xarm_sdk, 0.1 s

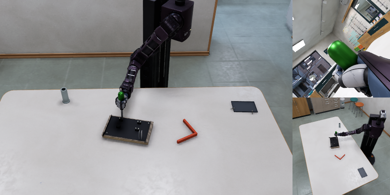R 90 -664 192, 87 -48 8, -49 -86 14, 0, tips 30 54 86, 17 31 58, 5 30 58, -8 26 54, -19 25 52. Base. Camera 819 -1646 1328, -39 64 -66, 85 53 1
arm.set_servo_cartesian([89.9, -663.9, 192.4, 59.9, -80.6, 91.0])
arm.set_gripper_position(0)
arm.move_thumb(29.5, 53.7, 86.3)
arm.move_index(16.6, 30.8, 57.7)
arm.move_middle(4.9, 29.6, 57.6)
arm.move_ring(-7.9, 26.3, 53.7)
arm.move_little(-18.5, 25.3, 51.8)
base.move(0.0, 0.0, 0.0)

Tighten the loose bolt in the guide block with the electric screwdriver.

arm.set_servo_cartesian([90.2, -664.3, 189.3, 54.9, -80.5, 95.9])
arm.move_thumb(28.7, 55.2, 84.6)
arm.move_index(16.6, 38.8, 44.7)
arm.move_middle(4.2, 40.3, 50.4)
arm.move_ring(-8.6, 36.5, 46.2)
arm.move_little(-17.5, 33.3, 39.8)
